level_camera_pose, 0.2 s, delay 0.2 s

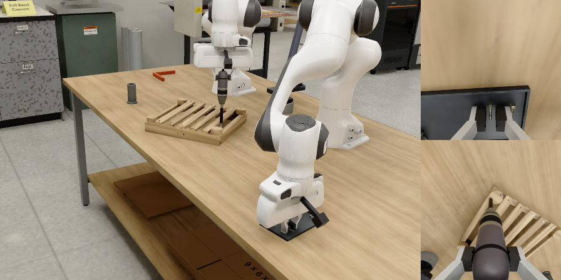R 53 408 1553, 0 100 -1, -99 0 -13, 35. L 215 642 992, 0 100 0, -81 0 -59, 10. Camera 658, 1 38 92, 100 -3 0
R513602638500600499401500487035 L554660498500600500419500441010

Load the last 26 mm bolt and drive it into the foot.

R513605638500600499401500487000 L554660498500600500419500441020
